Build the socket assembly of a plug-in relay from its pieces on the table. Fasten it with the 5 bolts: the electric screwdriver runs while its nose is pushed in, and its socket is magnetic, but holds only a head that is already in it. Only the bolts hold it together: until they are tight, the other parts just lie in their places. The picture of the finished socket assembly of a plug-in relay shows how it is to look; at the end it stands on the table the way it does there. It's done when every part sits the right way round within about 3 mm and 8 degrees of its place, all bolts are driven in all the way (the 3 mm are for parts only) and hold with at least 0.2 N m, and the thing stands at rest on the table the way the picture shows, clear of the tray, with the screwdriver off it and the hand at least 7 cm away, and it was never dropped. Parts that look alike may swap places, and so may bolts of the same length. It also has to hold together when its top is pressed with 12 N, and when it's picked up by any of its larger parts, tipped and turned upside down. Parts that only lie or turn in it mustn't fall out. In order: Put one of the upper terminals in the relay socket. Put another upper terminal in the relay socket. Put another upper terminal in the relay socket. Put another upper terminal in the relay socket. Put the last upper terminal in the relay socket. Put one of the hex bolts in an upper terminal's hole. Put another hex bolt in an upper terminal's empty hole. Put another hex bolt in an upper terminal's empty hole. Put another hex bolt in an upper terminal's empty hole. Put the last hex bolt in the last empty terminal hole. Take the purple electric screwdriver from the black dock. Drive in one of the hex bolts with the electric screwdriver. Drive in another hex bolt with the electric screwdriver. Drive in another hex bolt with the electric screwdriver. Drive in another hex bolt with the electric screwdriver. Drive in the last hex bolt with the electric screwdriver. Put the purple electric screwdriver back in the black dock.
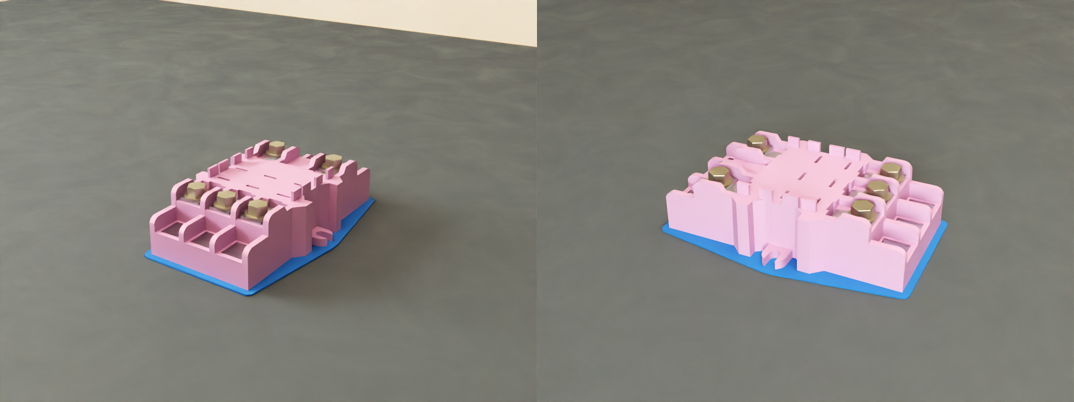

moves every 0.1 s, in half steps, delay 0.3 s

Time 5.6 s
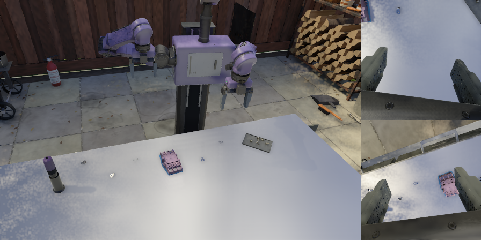C538 R461651526500600500599500516094e409637577 L560655475500600500599500516094e581629551

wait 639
R499500502 L497500500e491514495 B500500496
R494500505500502500500 L494502501500502500500e497502500 B500500489
R492502507498504499500 L488504499497502500500e493486510 B500500480
R491506505498508499500 L512508501490500500500e493398558 B500500471
R494506505497510498500 L474502501494502501500e475558486 B500500463
R495508504498510496500 L505466562519498482500e443552499 B500500455
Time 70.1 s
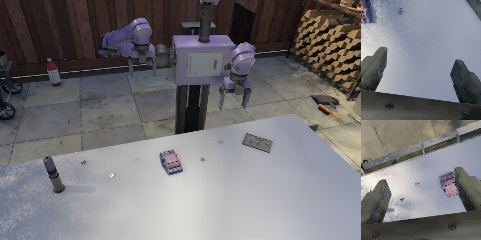C538 R459651528500600500599500514094e409638579 L557655474500600500599500513094e580630550

R498508503498510496500 L484518511502502481500 B500500447
R498508499498510496500 L649790605579470427500e643598426 B500500440
R508500496502500501500 L508502499502500501500 B500500501
R508498499 L507500500
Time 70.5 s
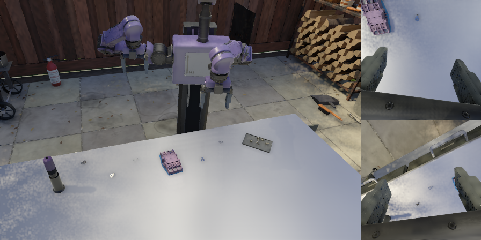C538 R448652537501600498600499499094e404641592 L537655475500600500600500499094e571626549

L496498502
hold
hold
L504500498500500500500
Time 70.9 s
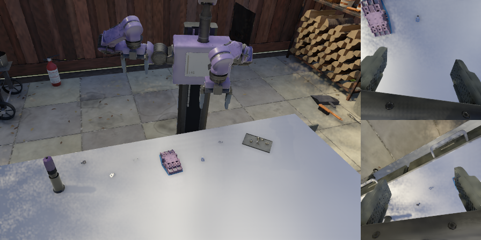C538 R450652536501600499600499499094e404641593 L539656475500600500600500500094e570626548

hold
hold
hold
hold
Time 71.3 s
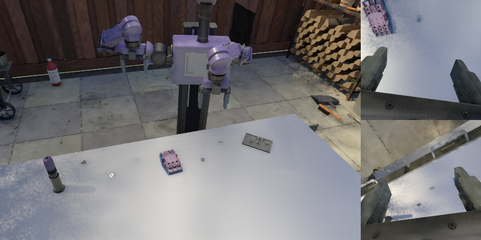C538 R449652536501600499600499499094e404641593 L538656475500600500600500500094e570628548

hold
hold
hold
hold
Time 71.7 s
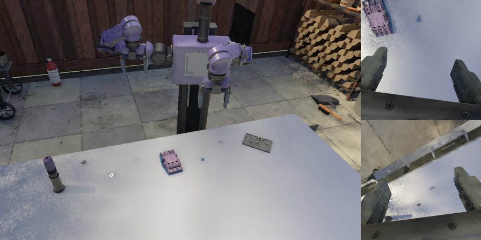C538 R449652536501600499600499499094e404641593 L538656475500600500600500500094e570628548

hold
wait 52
R500500500500500500460 L500500500500500500460
R504504498500500500460 L502500501500500500460e504486505
R509510492501498498460 L506500502500502500460
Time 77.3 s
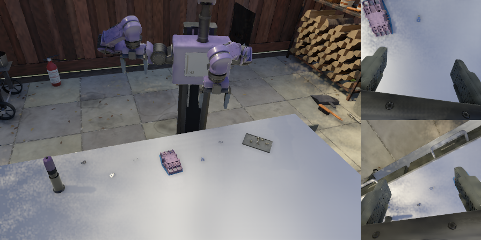C538 R449652536501600499600499499094e404641593 L538655475500600500600500500094e570628548

R521524483502496497500 L512502504500504500500
R532538472501492496500 L523504510498506499500
R546558460500488493500 L535506517498510499500
R556572450500486490500 L552508525497514498500e541406552
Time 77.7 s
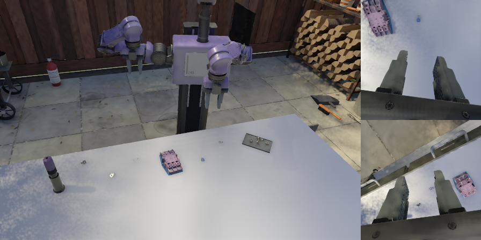C538 R449652536501600499600499500036e404641592 L538656475500600500600500500036e570627548

R564584446501484488500 L569512535496518495500
R569586442503484487500 L581518545496524495500e561408565
R571586441501482486500e515500451 L595526553495528494500
R571584441501484486500 L603532556498530493500
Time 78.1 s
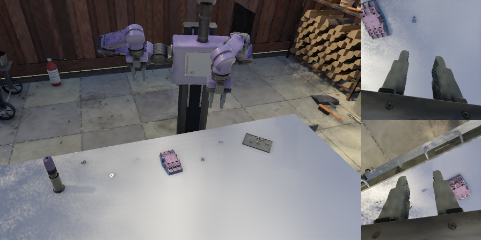C538 R455660530504600501600496505036e405641588 L543657477501600499600499495036e574614554

R571586441498484486500 L606538559496532492500
R568584444498484486500 L607544557499532492500
R562578449499484489500 L609550558497532490500
R550566458499488489500 L611554560499530492500
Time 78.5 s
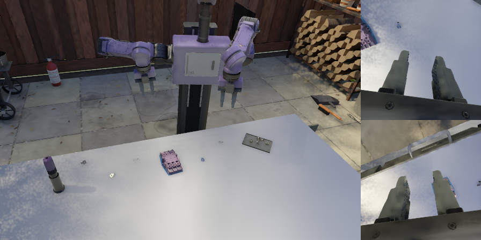C538 R467674521511599503598489514036e407640580 L557660484504600496598495481036e584600566

R535546471498492493500 L611556560499530492500
R521528483 L609558558499530492500
L605562558499528492500
L601566555497528490500
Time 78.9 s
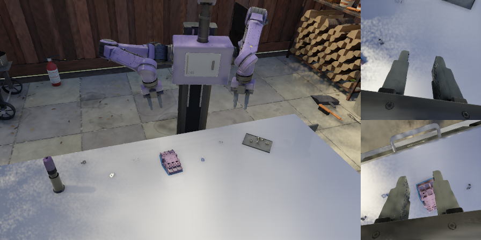C538 R477687512517598505596482522036e411639571 L575668493508599493593490464036e594592576

L599568551499526492500
L595566547499526492500
L584562542499524492500
L569554535499520492500
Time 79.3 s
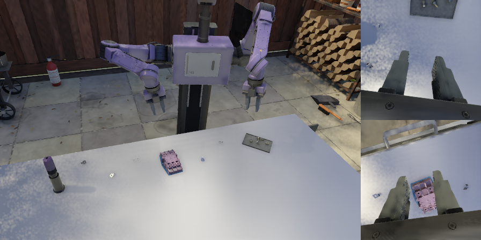C538 R479691510519598504595481524036e412639569 L592678503511599490585486449036e604590583

L546538525500514493500
L529522515501508496500
L512510507
hold
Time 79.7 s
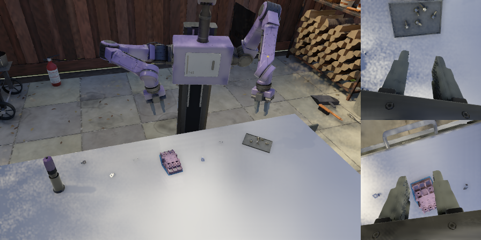C538 R479691510519598504595481524036e412639569 L606689510513598487576482438036e612589587

hold
hold
L500500500
hold
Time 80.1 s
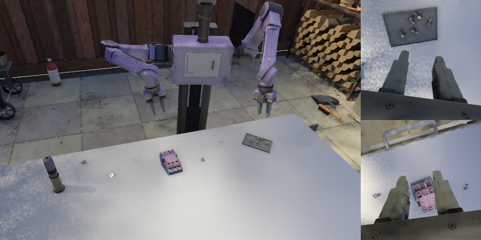C538 R479691510519598504595481524036e412639569 L610692512515598487574481435036e613590587

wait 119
L498500499 B500500497
R495500504 L494500495500502500500e506502495 B500500490
R484500508500504500500 L483500489500504500500 B500500481
R471500515500508500500 L471500482500508500500 B500500471
R460500520501510498500 L460498477500510500500 B500500461
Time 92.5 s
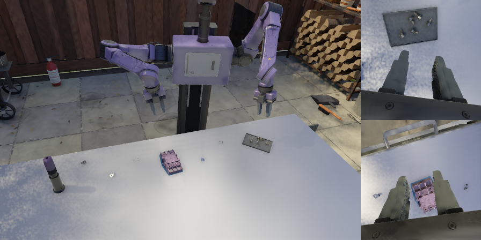C538 R479691510519598504595481524036e412639569 L609692511515598487573481435036e613590587

R456500524501510498500 L454498475500510500500 B500500452
R459500527500510500500 L451498478500510500500 B500500445
R464500528500510500500 L455500480500510500500 B500500438
R468500528500510500500 L458500486500510500500 B500500431
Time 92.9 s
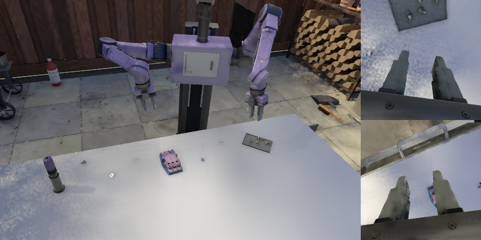C538 R462691520520598501598480509036e404642589 L591692501513598485562481424036e608591575

R471500528500510500500 L461500488499510502500 B500500425
R475500526502508501500 L463500492499508502500 B500500421
R479498524502506501500 L466498494499508502500 B500500417
R484498521502506501500 L471498498 B500500414
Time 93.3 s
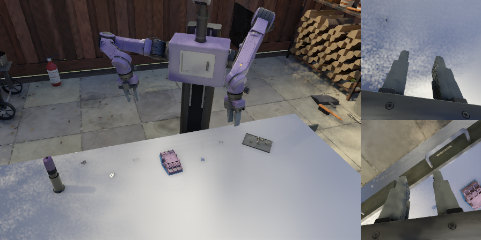C538 R442691538520598497597480488036e400645612 L564692492509598483545481413036e598591564

R488500519 L477500500500504500500 B500500412
R493500515500504500500 L483500502500504500500 B500500412
R497500510 L489500501 B500500412
B500500413
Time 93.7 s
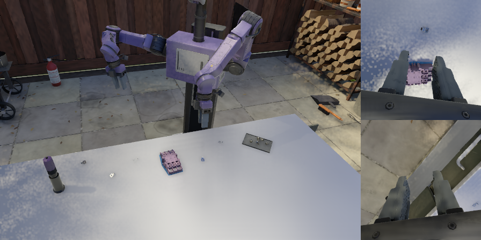C538 R422691566518598492591481462036e401648648 L527692489504598481520481404036e580592549

L501500498 B500500415
R502498494 L507500498500498500500 B500500419
R504498488500498500500 L514500495 B500500424
R503500480500496500500 L520500493500496500500 B500500430
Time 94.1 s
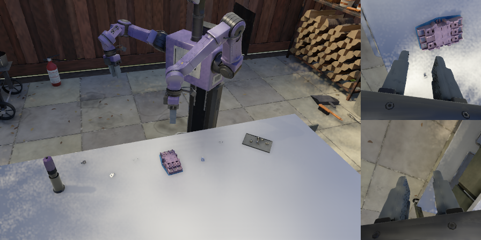C538 R411691597515598488578480440036e412649682 L492692495499598481494481402036e559592540

R504500475500494500500e486492479 L524498488500494500500 B500500436
R502500471500492500500 L529498485499492502500 B500500443
R502500468500492500500 L532500482500492500500 B500500451
R499500462500492500500 L536502480500492500500 B500500460
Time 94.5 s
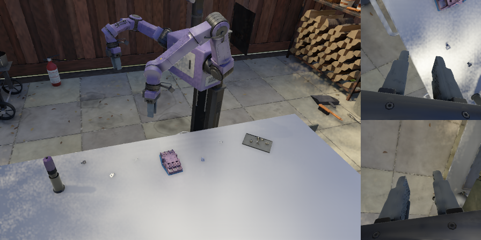C538 R408691622513598485564480426036e427648706 L469692506495598481475481405036e541592537

R500500457500492500500 L538500476500492500500 B500500469
R498498453500490500500 L541500473500490500500 B500500478
R498498453500490500500 L542500472500490500500 B500500487
R499498452499488502500 L543500470500488500500 B502500495
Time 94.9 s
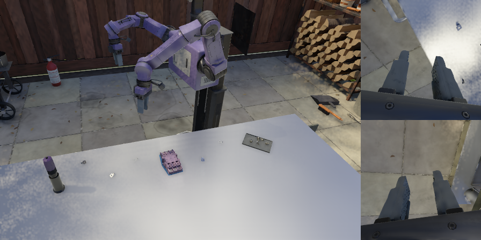C538 R409691633512598484558480421036e436646717 L458691513494598482467481408036e531591537

R500500454499490502500 L541500473500490500500 B511500500
R499500462500492500500 L534500478500490500500 B523500501
R495502471500494500500 L521504483 B537500500
B548500500
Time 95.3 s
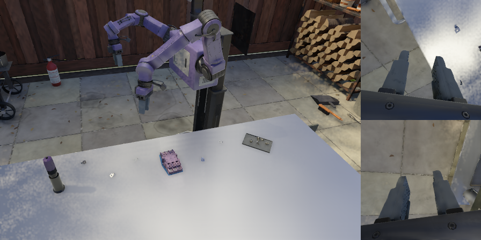C538 R408691630512598484560480422036e436642716 L461691510494598481470480407036e532590536

L499504494 B558500500
B564500500
R498500499 B568500500
B569500500
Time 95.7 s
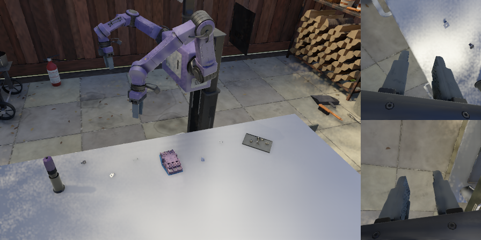C538 R394691618512598485562481424036e421640705 L451692501494598481473480406036e523589530

B567500500
B561500499
B553500499
B543500500
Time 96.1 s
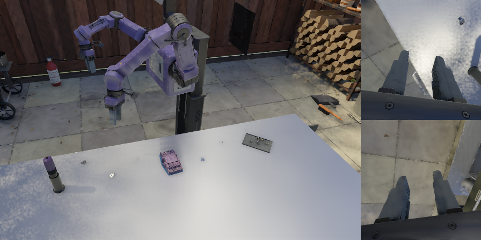C538 R370691605512598485562480424036e398640693 L427692488494598481473480406036e500589518

B531500500
B517500500
B506500501
R507498498 L510496500500498500500 B500500507
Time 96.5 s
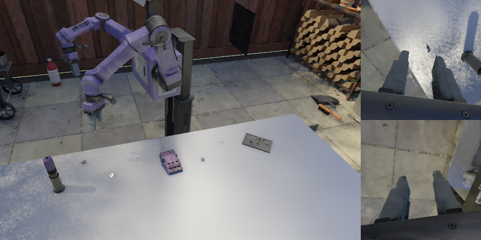C538 R351691596512598485562480424036e378640683 L408692478495598481473481406036e480589508

R506498489500496500500 L516496495500496500500 B499500515
R501500473500494500500 L524500485500494500500e521502496 B499500524
R499500462500492500500 L531502479500492500500e554520446 B500500532
R503500457500492500500 L537502478500492500500e593554385 B500500539
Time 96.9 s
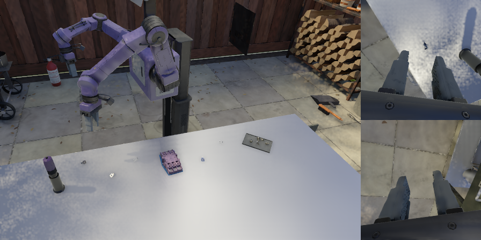C538 R349691593512598485563480425036e374640680 L408691477495598481474480405036e476589506

R507498458500490500500 L541498479500490500500e615584354 B500500546
R509498459502490501500 L542500482499490502500e612602361 B500500553
R508498460500490500500 L544488473483500489500e575574416 B500500560
R508500463500492500500 L536474472471516478500e536538462 B500500565
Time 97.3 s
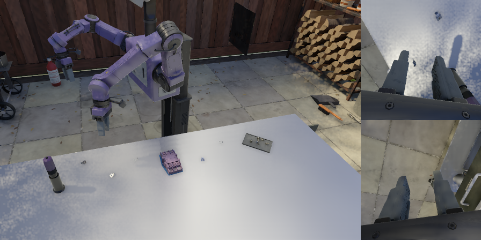C538 R350691576515598487573480434036e365639667 L424692469498598481487481403036e491592500

R509502469500492500500 L515468484470522480500 B500500570
R509500475 L492470501479522489500 B500500575
R512500474499494502500 L478480516490518497500e494496501 B500500580
R514498475499494502500 L477488517494514501500 B500500584
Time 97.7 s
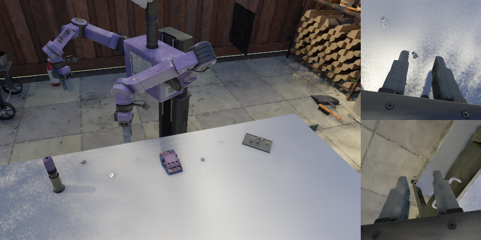C538 R357691549517598491585480452036e353637642 L453690458507596473500473404036e523605489

R514500478500494500500 L477492520499512502500 B500500587
R512500484500496500500 L479494517499510502500 B500500588
R509500489 L481494515499508502500 B500500589
R508500493498498499500 L484494511499506502500e501502498 B500500590
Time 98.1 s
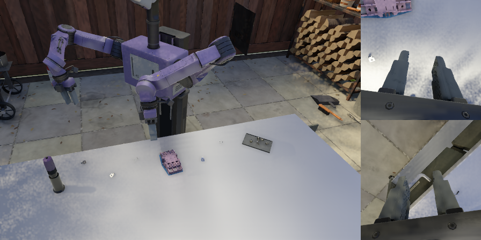C538 R373691519519598495595481476036e346636609 L481686458514594468511466406036e544604502

R506500495 L490496507 B500500590
R504500498500498500500 B500500589
L500500500 B500500588
R498498503 L506500499 B500500585
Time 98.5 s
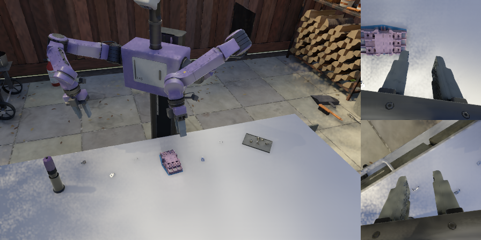C538 R396691494520598500598480502036e347635573 L510685465520594471531466411036e564604521

R494498505500502500500 L511502499500496500500 B500500582
R488500506 L517504498501494498500 B500500578
R484500508500504500500 L522506497501492498500 B500500573
R480500507500504500500 L528506499503490500500 B500500568
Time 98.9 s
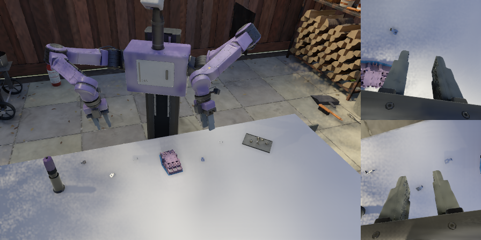C538 R423691478519598505594481526036e356635542 L541685477526594476551466421036e579604545

R475500509500506500500 L533508500503488500500 B500500562
R472500506500506500500 L532512507506486502500 B500500556
R471500508500508500500 L526518515508482506500e498498499 B500500549
R467500507500508500500 L498528506501474526500e498498499 B500500542
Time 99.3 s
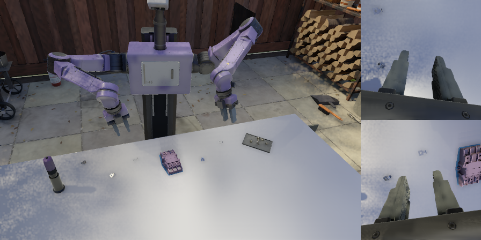C538 R445691470517598509588480543036e368636520 L566686493531594484569467436036e587605568

R464500508500508500500 L472532491495478536500e486488495 B500500535
R462500506500508500500 L461522475492488530500e441454475 B500500527
R460500507500508500500 L464510468496500515500e400430456 B500500519
R458500506500510500500 L468500463498508503500e383426445 B500500510
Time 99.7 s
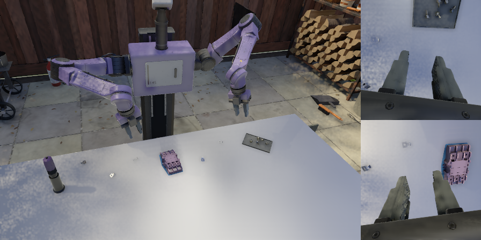C538 R456691468517598510584481551036e376636508 L582690508526596494585474454036e590605585

R454500505500510500500 L468498463498510499500e396444445
R458500506500510500500 L471498465498510499500e417464454
R471498505 L479498474e438478465
R484500505500504500500 L489500484e455486476
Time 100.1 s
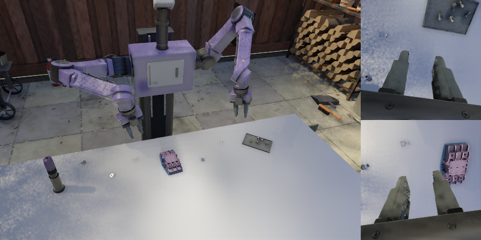C538 R456691468517598510584481551036e376638505 L580692508517598493590481460036e578596585

R490500503 L493500492499502502500e449486481
L495500496
L497500498500502500500
hold
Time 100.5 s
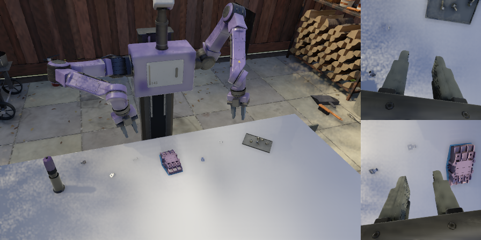C538 R451691469517598509586480548036e371640509 L577692503518598492588480457036e566591579

L502500501
hold
hold
hold
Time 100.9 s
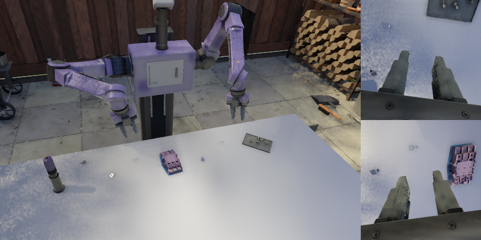C538 R450691469517598509586480548036e371640509 L576692503518598491587480456036e562590577

hold
hold
hold
hold
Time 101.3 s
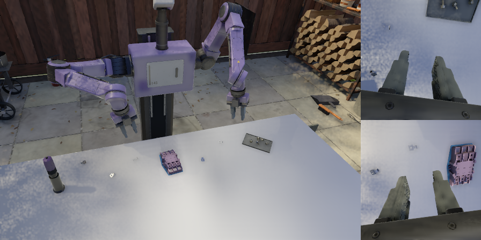C538 R450691469517598509586480548036e371640509 L576692503518598491587480456036e562590577

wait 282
R500506500
R500516503
R504540505
R508564506
R512590507
R514606508
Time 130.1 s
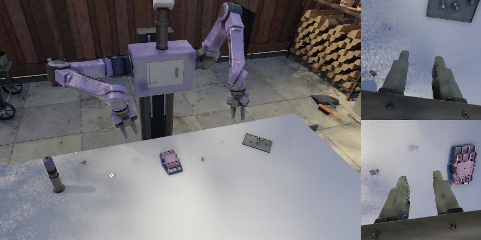C538 R450692469517598509586481548036e371640509 L576692503518598491587480456036e562590577

R516618512e508534483
R515620514
R515614514
R513600513
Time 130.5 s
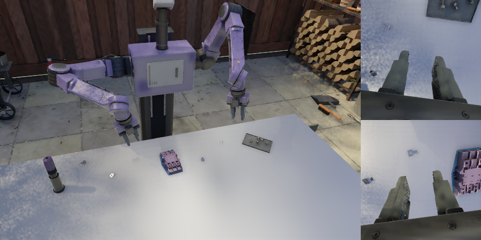C538 R452707470517598510586481547036e371643508 L576692503518598491587480456036e562590577

R510572510
R505544506
hold
hold
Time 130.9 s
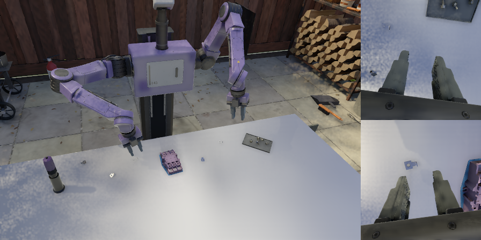C538 R455725472517598510586481548036e373648505 L576692503518598491587480456036e562590577

R500502500
hold
hold
hold
hold
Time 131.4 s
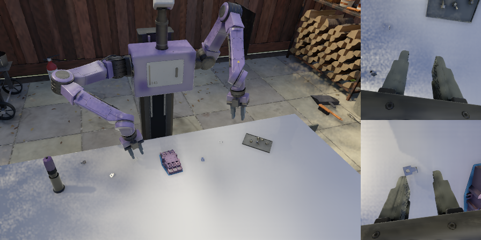C538 R455729473517598509586480548036e374650504 L576692503518598491587480456036e562590577

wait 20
R500502500500500500477
R500508500
R501516498
R502526501e504514495
R502530501
R502530501
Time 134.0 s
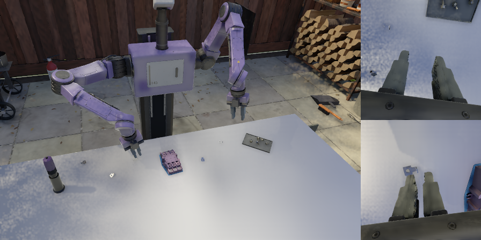C538 R455729473517598509586480548013e374650504 L576692503518598491587480456036e562590577

R500526500
R499518502
R499512502
hold
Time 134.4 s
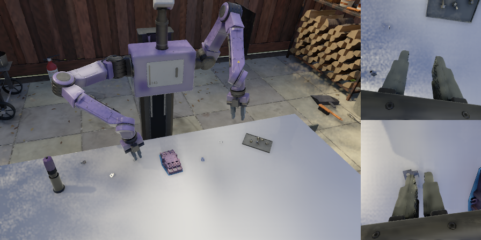C538 R455734473517598509586480548013e375652503 L576692503518598491587480456036e562590577

hold
hold
R500500500500500500487
hold
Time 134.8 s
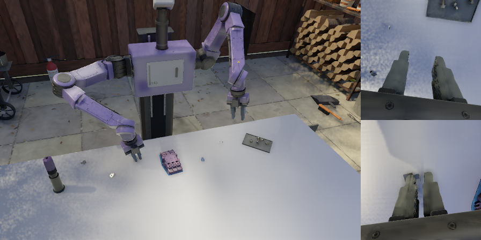C538 R455736473517598509586480548013e375652502 L576692503518598491587480456036e562590577

hold
hold
hold
hold
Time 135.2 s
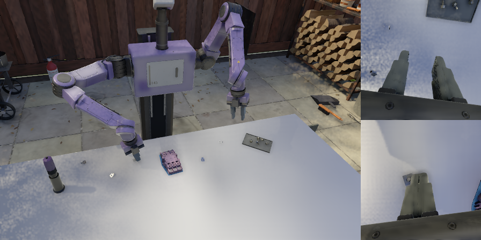C538 R455736473517598509586480548000e375652502 L576692503518598491587480456036e562590577

hold
hold
hold
hold
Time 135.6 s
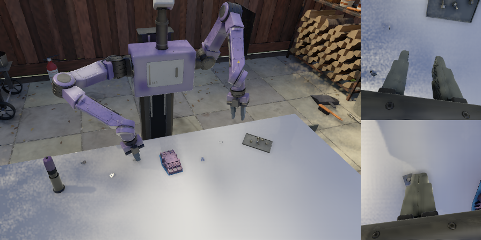C538 R455736473517598509586480548000e375652502 L576692503518598491587480456036e562590577

hold
hold
hold
hold
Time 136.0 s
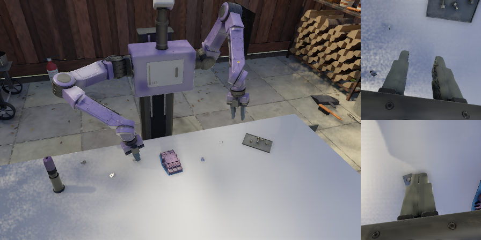C538 R455736473517598509586480548000e375652502 L576692503518598491587480456036e562590577

hold
hold
hold
hold
hold
